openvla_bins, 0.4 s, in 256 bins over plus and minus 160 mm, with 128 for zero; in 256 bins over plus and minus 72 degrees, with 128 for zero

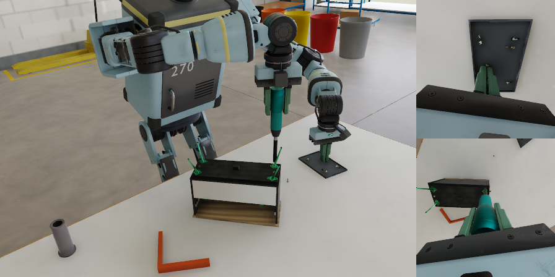R 182 -77 936, 6 89 46, 100 -7 0, 36. L 422 69 1278, 7 88 48, -98 15 -14, 2. Base. Camera 716, -7 -88 -48

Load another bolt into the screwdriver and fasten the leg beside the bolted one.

125 127 131 128 128 128 0 128 128 128 128 128 128 0 128 128 128
